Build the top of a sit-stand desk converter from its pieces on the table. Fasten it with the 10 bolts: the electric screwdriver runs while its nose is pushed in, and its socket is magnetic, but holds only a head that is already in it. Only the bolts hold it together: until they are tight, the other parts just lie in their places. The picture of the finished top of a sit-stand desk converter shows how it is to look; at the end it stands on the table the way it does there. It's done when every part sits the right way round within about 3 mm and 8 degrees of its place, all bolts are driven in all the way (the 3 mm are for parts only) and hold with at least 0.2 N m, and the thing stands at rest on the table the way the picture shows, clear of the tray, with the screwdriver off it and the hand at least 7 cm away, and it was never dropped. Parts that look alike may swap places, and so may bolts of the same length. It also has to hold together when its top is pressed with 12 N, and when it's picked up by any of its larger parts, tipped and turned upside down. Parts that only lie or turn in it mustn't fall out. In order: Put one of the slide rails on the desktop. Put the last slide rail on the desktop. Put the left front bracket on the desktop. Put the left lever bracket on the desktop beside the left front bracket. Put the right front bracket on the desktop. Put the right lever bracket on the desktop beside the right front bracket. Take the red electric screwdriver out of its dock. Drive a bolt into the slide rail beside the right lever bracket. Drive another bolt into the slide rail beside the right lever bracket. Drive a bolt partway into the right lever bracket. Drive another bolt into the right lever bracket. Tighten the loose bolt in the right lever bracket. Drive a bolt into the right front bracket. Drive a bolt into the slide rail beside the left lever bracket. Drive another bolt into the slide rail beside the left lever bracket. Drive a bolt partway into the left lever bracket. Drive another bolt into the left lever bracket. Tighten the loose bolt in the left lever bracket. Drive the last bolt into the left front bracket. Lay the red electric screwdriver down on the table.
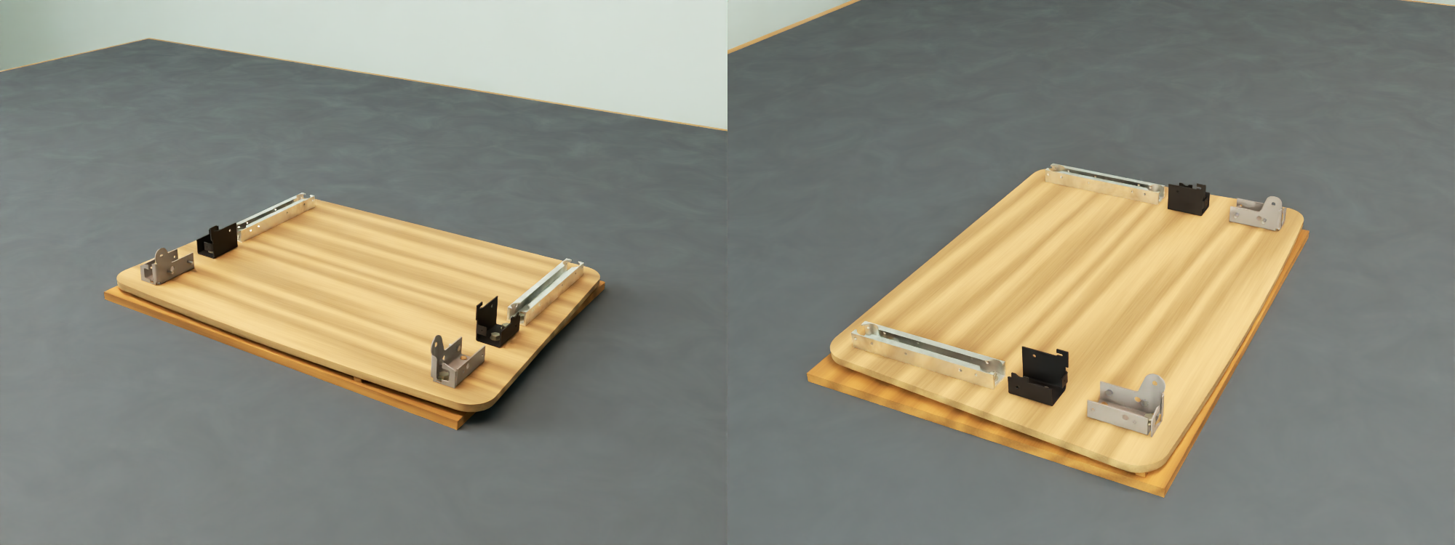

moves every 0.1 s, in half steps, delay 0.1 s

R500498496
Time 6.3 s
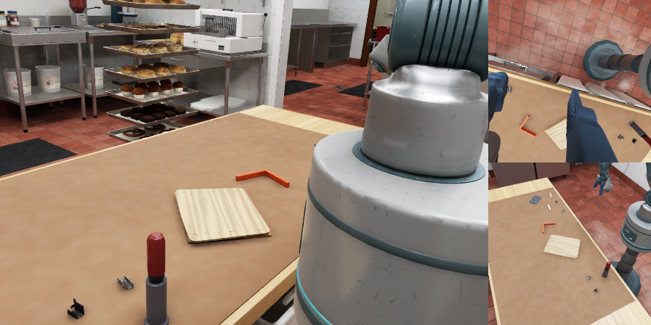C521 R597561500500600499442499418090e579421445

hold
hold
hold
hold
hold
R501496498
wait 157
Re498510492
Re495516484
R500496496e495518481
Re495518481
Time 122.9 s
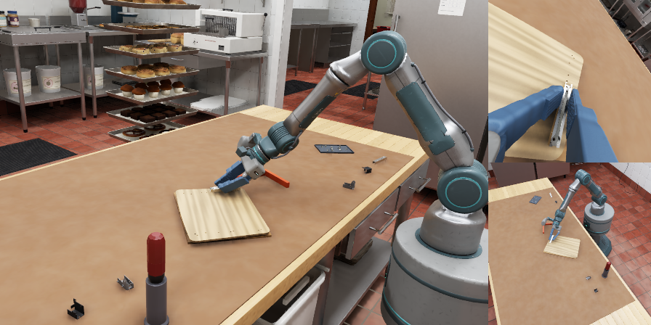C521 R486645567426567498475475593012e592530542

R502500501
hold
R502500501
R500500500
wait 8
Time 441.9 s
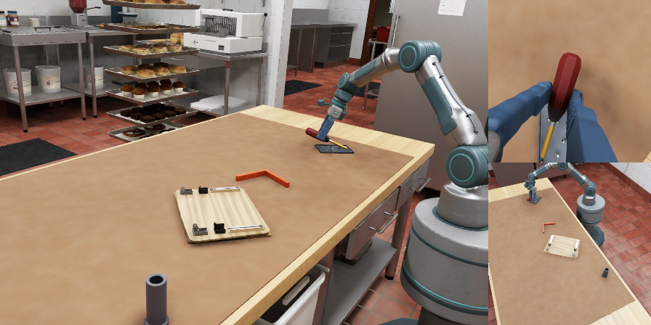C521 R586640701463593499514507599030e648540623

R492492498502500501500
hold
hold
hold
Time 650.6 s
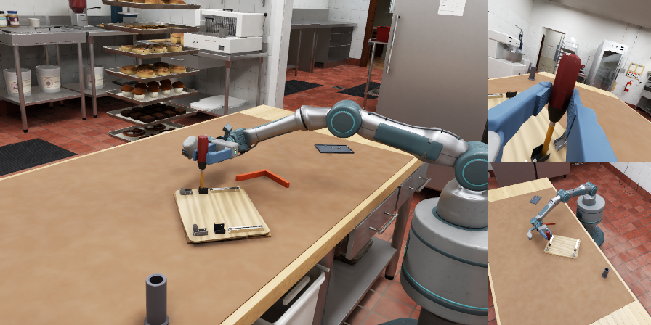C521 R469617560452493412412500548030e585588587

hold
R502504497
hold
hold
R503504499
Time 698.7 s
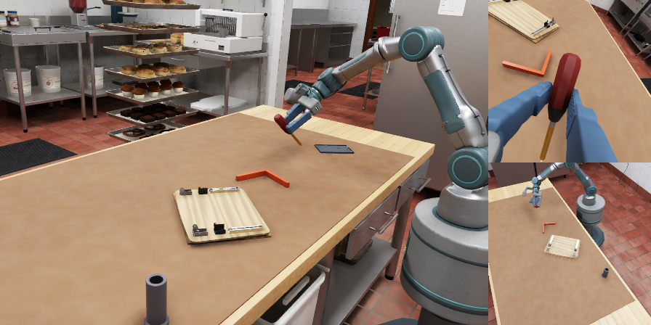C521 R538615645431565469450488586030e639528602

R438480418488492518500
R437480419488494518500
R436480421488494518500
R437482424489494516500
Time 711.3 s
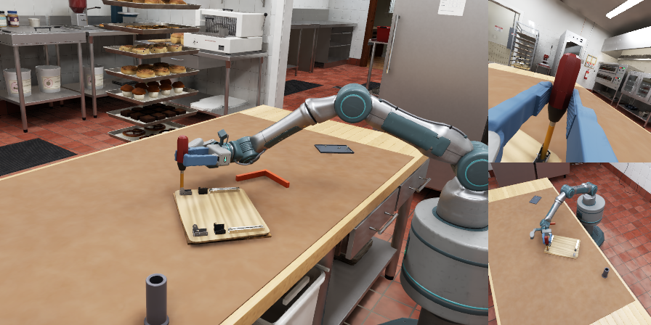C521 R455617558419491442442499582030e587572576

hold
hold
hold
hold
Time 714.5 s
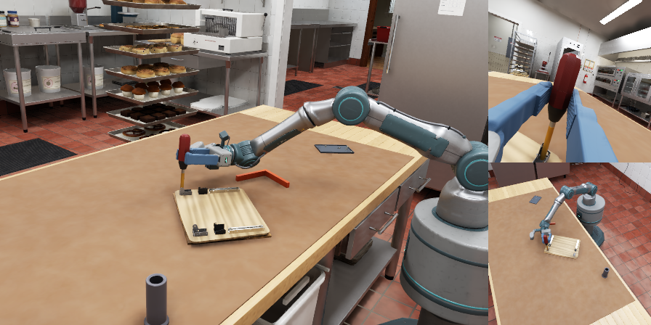C521 R456617560419483443442506581030e586575578

R505490503497500501500
R498490492506500497500
R494488483514500496500
R493488480517500494500
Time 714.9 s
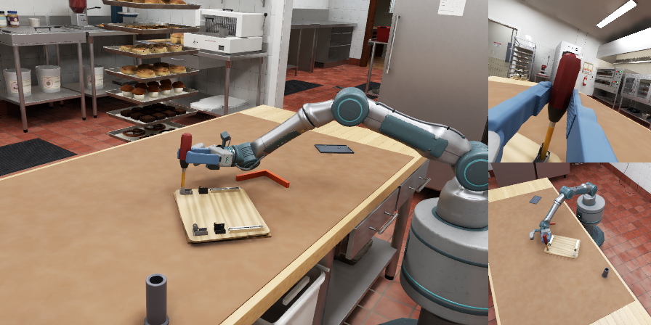C521 R456616561419482443442506581030e586575578

R495494484515502494500
R499496490509502496500
R503496495
hold
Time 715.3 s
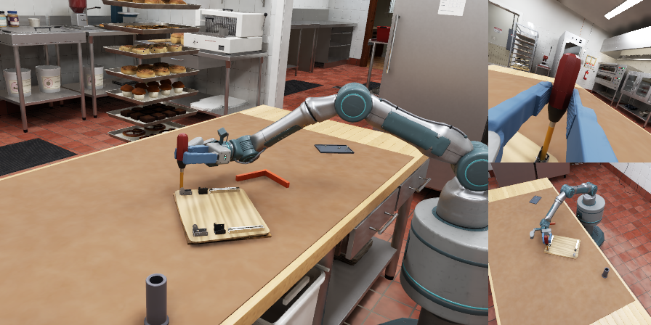C521 R454615558418491443443500582030e587571576

R503496499
hold
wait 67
R503490499
R504482500
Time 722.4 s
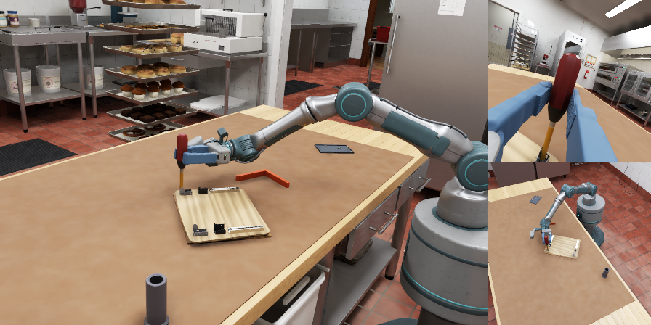C521 R454615558418492443442500582030e587571576

R504470500
R503460499
R509454500504498500500
R521456503509496500500
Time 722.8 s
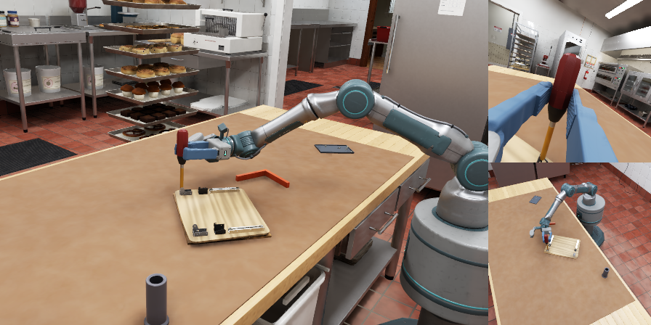C521 R454611557418492443443500582030e588568576

R543468513517494503500
R567480524528492507500
R585490532537488507500
R594498532540484506500
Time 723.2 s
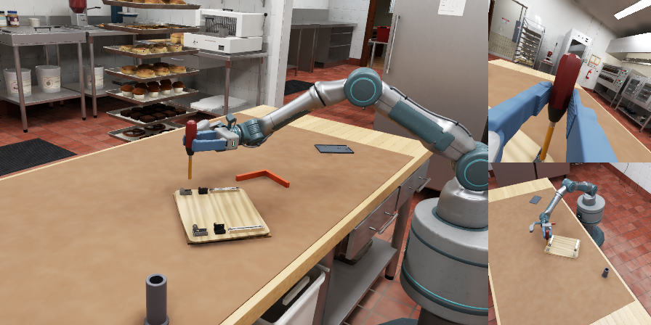C521 R463605560421498439440488579030e594557577

R594506532541484505500
R595510535539484504500
R598512538539482504500
R600516542539480504500
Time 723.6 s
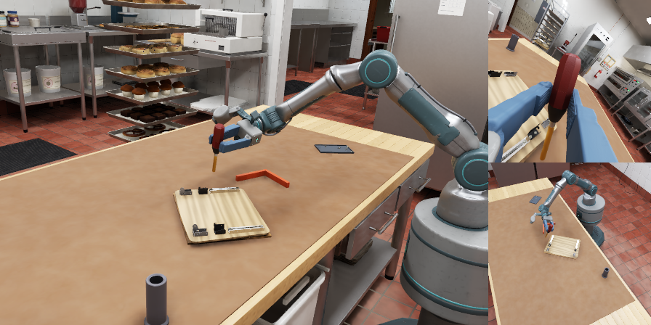C521 R482606567427514433433464565030e605545582

R598520541537480500500
R594520541535482499500
R593522543535482499500
R597524547533480498500
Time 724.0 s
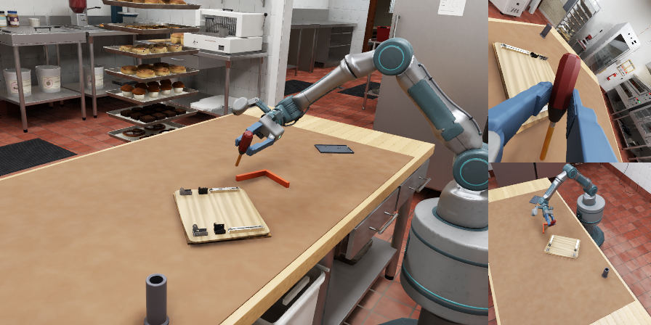C521 R503611575436532430427448544030e615536586

R602526552534478496500
R601528556534478496500
R603526557533476493500
R604524560532476492500
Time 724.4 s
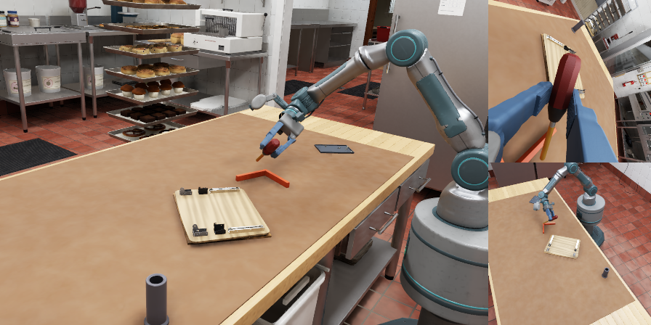C521 R523616586447550432421441519030e625529588

R604522565530476491500
R603524569529476489500
R602522571529476489500
R601520570525476489500
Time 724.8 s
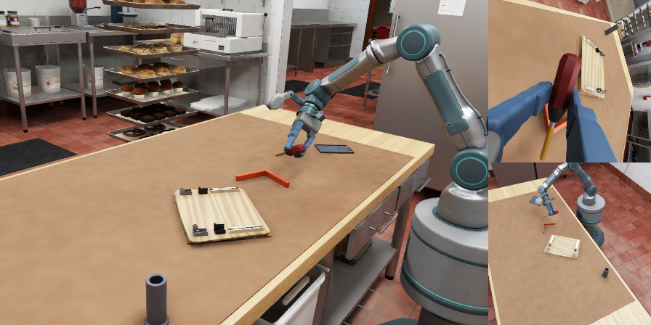C521 R545622599461567437417445492030e633525591

R602518573523476488500
R603518578524476486500
R603514582525476484500
R604508585524474481500
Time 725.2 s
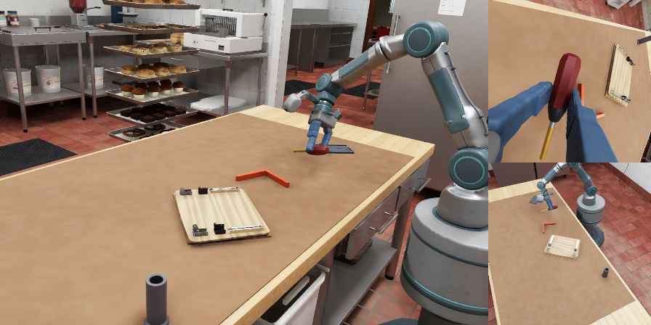C521 R566626614477580444416455469030e639523594

R604506585521474479500
R604506585519474478500
R601504582518476480500
R597500577516478479500
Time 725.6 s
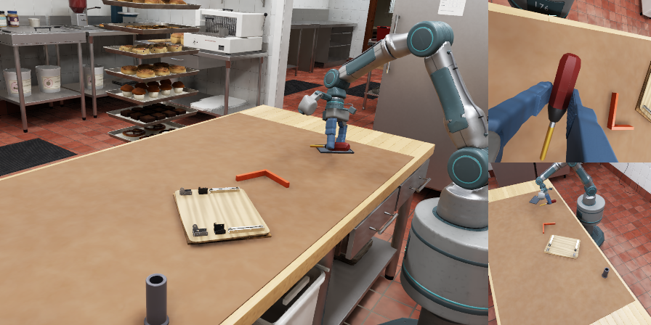C521 R588628632498589454419471448030e643524598

R598496575514478478500
R601494582514476476500
R604492585512476475500
R600490588511478472500
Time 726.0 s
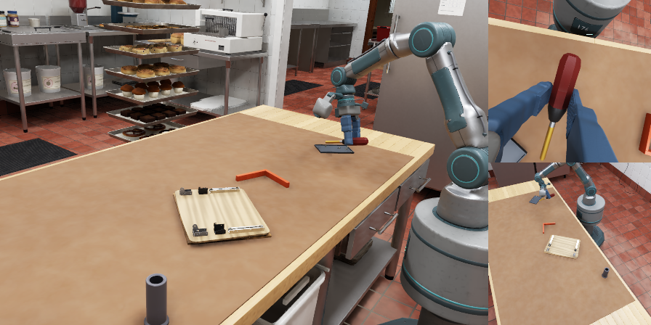C521 R609628649518592465426489434030e646524602

R591494583508478473500
R584498579507480474500
R570512567506486481500
R552532550504492489500
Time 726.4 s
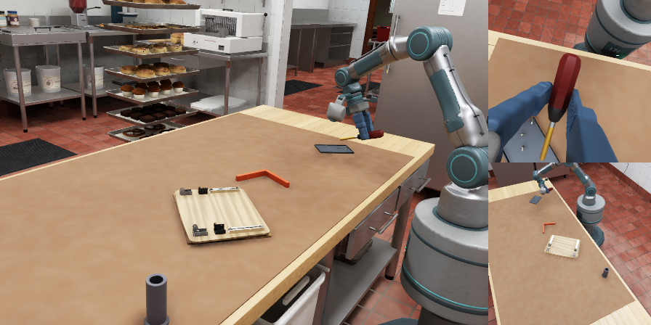C521 R629627666539588474437505423030e647528609

R532542534
R512536520
R499524513
R492516510
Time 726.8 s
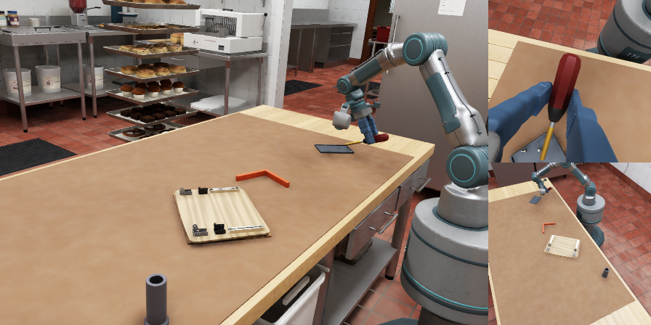C521 R636635675544587476439509421030e647533615

R492512507
R494510503
R496504503
hold
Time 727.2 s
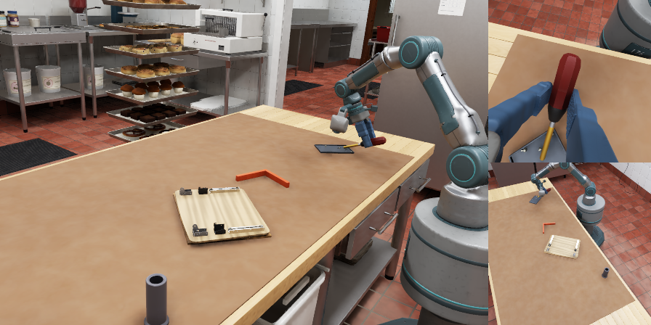C521 R635639677544587476440509421030e646536618

R499496497
hold
hold
R501496498501500498500
